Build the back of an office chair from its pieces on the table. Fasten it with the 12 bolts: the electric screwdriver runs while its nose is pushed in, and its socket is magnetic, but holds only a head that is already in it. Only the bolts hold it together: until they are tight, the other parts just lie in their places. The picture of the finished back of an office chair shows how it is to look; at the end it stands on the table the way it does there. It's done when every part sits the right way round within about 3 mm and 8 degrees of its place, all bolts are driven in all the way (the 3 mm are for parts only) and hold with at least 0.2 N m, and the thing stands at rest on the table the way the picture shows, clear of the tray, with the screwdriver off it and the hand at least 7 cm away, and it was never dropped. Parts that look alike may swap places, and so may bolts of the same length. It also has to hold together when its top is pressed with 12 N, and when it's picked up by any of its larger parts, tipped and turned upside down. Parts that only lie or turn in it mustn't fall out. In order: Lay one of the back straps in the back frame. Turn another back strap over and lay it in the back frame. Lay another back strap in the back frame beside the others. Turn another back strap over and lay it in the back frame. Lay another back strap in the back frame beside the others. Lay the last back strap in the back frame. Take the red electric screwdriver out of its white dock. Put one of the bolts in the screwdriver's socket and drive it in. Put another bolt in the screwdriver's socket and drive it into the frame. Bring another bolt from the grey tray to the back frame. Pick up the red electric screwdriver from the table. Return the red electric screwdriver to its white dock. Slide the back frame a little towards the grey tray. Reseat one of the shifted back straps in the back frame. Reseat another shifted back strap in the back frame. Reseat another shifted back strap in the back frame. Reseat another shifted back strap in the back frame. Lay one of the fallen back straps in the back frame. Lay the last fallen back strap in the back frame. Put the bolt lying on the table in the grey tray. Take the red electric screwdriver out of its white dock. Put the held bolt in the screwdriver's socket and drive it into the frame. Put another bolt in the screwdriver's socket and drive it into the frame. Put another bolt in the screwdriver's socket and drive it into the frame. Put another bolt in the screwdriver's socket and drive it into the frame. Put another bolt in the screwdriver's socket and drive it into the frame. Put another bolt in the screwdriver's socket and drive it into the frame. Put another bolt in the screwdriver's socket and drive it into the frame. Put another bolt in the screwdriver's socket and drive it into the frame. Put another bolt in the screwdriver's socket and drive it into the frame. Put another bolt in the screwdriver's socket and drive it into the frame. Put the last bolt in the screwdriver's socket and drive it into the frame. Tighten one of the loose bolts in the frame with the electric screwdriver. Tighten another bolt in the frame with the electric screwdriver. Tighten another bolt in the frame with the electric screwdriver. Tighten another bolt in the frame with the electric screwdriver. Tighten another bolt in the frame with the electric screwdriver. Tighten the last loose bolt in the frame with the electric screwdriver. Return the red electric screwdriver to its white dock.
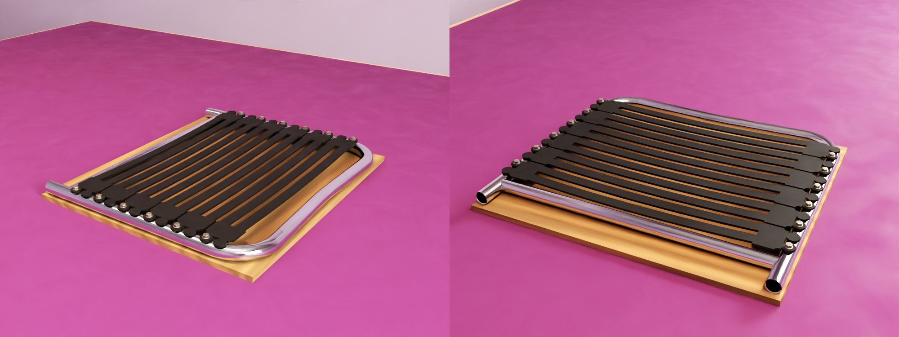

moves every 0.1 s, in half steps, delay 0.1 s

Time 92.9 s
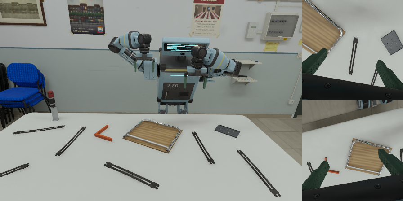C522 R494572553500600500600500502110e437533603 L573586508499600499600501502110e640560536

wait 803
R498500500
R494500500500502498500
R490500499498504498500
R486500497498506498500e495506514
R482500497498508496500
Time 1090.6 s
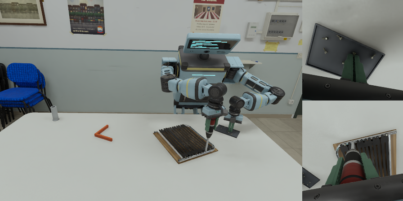C522 R585624447499600501409500459037e533577503 L645664510499600500589501455002e720604531

R500500500500494498500
R502498500500496500500
R502496500500496500500
R500492500
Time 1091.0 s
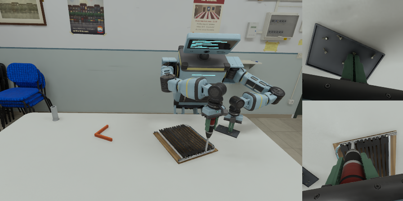C522 R585623447500600501410500457037e532577503 L645664510499600500589501455002e720604531

R500488498
hold
R502492500
hold
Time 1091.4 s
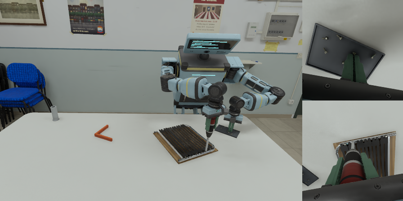C522 R585622447500600501411500455037e533576503 L645664510499600500589501455002e720604531

hold
hold
R500496500 L500500500500498500490
R500494500 L498494498
R500490500 L492486497498490504500
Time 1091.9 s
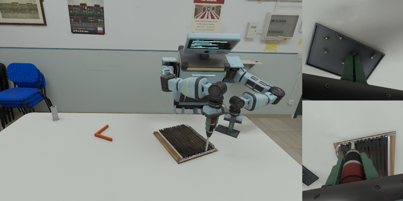C522 R585622447500600501410500455037e533576503 L645664509499600500590501456002e720604531

R500488500 L482480495497474508500
R500490506500496498500 L471478494499456516500
R499490516502490496500 L459482491500436524500
R495488533503482490500 L449484488502422530500
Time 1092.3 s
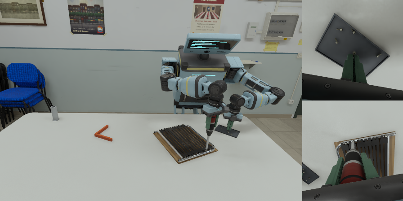C522 R585620448501600501411501453037e532576503 L640660508490599498598509480002e719604531

R492484555503472482500 L443488487509414533500
R490480575502462474500 L439490485513408537500
R489476591501452468500 L439490485519408539500
R490474601499448464500 L441488485525412540500
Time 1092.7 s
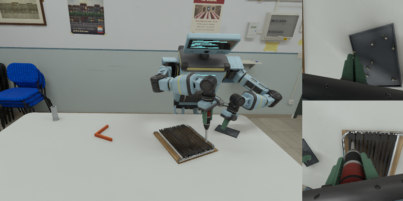C522 R583617461516599504427515434037e518578505 L628657504468594491583532545002e718611534

R494474603497446462500 L442488483529414542500
R496478597493450464500 L441490485534416543500e485542519
R498486580491458469500 L443490485540418543500
R503498564494468474500 L445488484542426543500
